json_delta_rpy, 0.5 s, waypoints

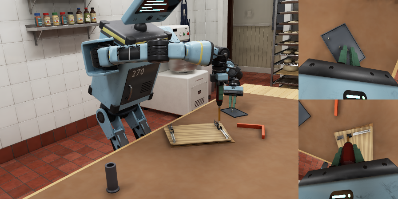R 542 64 948, 0 1 -100, 69 -72 -1, 30. L 467 368 797, 17 -54 -82, -95 -30 0, 10. Base. Camera 1174 -1157 1352, -64 71 -29, 75 65 -6

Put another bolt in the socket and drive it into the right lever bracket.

{"right": {"position": {"x": -0.1, "y": -0.1, "z": 0.9}, "grip": 0.00}, "left": {"position": {"x": -0.4, "y": 5.4, "z": 3.0}, "rotation": {"roll": 27.7, "pitch": 8.5, "yaw": 2.0}}, "base": {"forward": 0.0, "left": 0.1, "turn_left": 0.0}}
